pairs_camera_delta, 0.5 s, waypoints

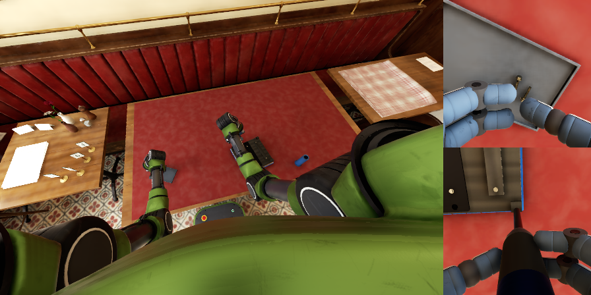R 78 -54 952, -2 46 89, -88 41 -23, 19, tips 0 -17 127, 12 21 130, -12 16 129. L -409 155 971, 0 45 89, -100 7 -3, 3, tips 0 11 130, 12 -9 131, -12 -9 130. Base. Camera 1738, 0 -45 -89

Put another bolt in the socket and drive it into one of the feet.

R: position x=+1 y=+6 z=+9 rotation rx=-0.1 ry=-0.1 rz=+0.1 grip=-15 thumb thumb_x=+0 thumb_y=+18 thumb_z=-11 index index_x=+0 index_y=-18 index_z=-8 middle middle_x=+0 middle_y=-13 middle_z=-6 | L: position x=+0 y=-1 z=+0 rotation rx=-0.1 ry=+0.0 rz=+0.0 grip=-1 thumb thumb_x=+0 thumb_y=+0 thumb_z=+0 index index_x=+0 index_y=+0 index_z=+0 middle middle_x=+0 middle_y=+0 middle_z=+0 | base forward=+0 left=+0 turn_left=+0.0
